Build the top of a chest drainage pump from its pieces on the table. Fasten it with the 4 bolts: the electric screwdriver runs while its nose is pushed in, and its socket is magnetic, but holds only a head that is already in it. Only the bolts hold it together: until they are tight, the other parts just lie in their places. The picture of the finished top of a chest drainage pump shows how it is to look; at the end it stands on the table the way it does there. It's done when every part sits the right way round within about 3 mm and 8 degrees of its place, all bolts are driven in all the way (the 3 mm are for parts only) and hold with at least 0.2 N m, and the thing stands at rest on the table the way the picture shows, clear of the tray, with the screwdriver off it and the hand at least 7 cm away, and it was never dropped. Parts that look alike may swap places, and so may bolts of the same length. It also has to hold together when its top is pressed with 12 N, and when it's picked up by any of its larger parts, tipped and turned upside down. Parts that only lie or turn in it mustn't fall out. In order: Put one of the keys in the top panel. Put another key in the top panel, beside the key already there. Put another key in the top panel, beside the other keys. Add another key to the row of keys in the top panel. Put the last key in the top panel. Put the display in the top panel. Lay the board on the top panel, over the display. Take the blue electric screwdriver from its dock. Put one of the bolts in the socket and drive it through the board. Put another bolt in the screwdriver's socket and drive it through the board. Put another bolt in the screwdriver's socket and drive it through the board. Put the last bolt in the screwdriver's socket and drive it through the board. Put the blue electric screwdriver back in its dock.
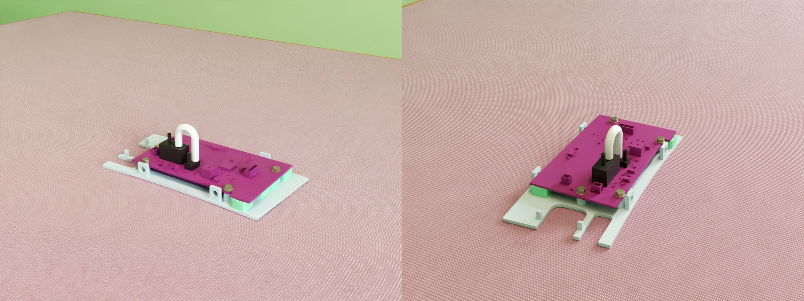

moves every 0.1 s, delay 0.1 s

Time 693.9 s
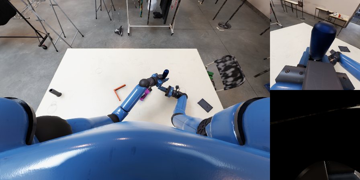C563 R557689353410500543457500410003e571648270 L564654356581533548551500414035e466648268 E500563

L500500501
L499500501
L498500500
hold
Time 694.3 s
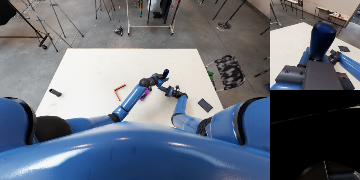C563 R557689353410500544456500410003e571648270 L564654356581533548551500414035e466648268 E500563

L499501499
L500501499
hold
hold
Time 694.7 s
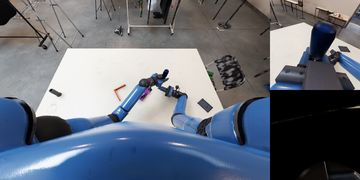C563 R556689353410500543457500410003e571648270 L564654356581533548551500414035e466648268 E500563

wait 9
L500498500
L500495500
L499492500
L498489500
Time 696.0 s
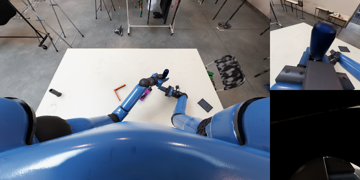C563 R557689353410499543457500410003e571648270 L564653356581533548551500414035e466648268 E500563

L498491500
hold
hold
hold
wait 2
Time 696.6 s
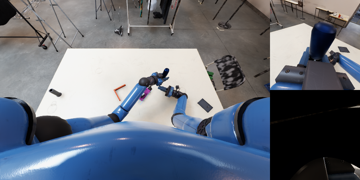C563 R557689353410499543457500410003e571648270 L564651356581533548551500414035e466648268 E500563

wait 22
R500500500499500499500
R501500500497500493500
R502500499493500486500
R502499498491500482500
